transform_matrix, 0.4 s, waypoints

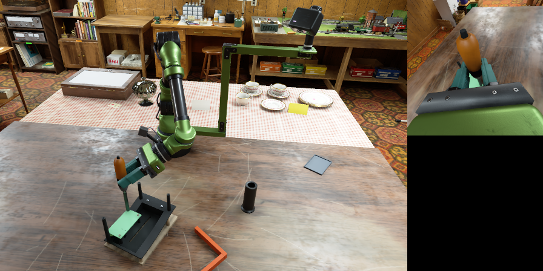R 436 -56 950, 44 -77 -46, -87 -49 0, 30. Camera 1036 231 1515, -83 -7 -55, -10 99 2
matrix: 0.222 -0.872 0.436 0.436 -0.401 -0.489 -0.775 -0.056 0.889 -0.003 -0.458 0.950; gripper: 0.030

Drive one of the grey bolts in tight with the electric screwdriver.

matrix: 0.221 -0.872 0.438 0.436 -0.403 -0.490 -0.773 -0.056 0.888 -0.006 -0.459 0.946; gripper: 0.000
